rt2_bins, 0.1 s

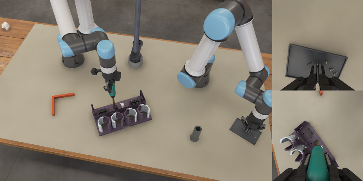R 381 -54 970, 0 1 -100, -100 8 0, 36. L 386 708 789, 7 -1 -100, 24 97 0, 2. Camera 1122 219 2011, -58 -11 -81, -19 98 0

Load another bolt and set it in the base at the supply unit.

0 128 128 128 128 128 128 176 128 128 127 128 128 128 250
